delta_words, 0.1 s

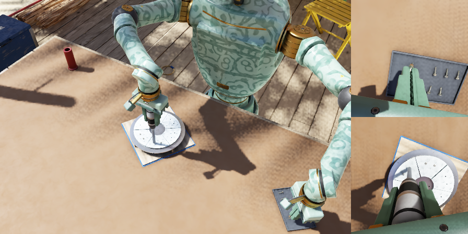R -82 802 701, 1 100 0, -87 1 50, 33. L 378 936 416, -6 100 2, -9 -2 100, 2. Base. Camera 976, 0 75 66, 100 0 0

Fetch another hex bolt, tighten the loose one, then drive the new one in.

R down 5 close 10 L left 23 up 10 away 29 tipaway 2 cw 3 tipleft 8 open 1 B500500500
